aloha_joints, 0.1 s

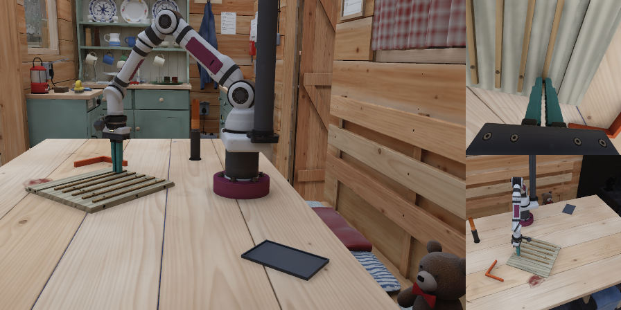R joints 22 43 102 -11 40 93, 385 -154 794, 0 0 -100, 82 -57 1, 5. Camera 188 1221 1149, -13 -97 -22, -99 12 2
[0.380, 0.752, 1.776, -0.187, 0.703, 1.615, 0.06]

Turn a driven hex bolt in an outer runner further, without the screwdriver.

[0.380, 0.772, 1.772, -0.182, 0.684, 1.607, 0.00]
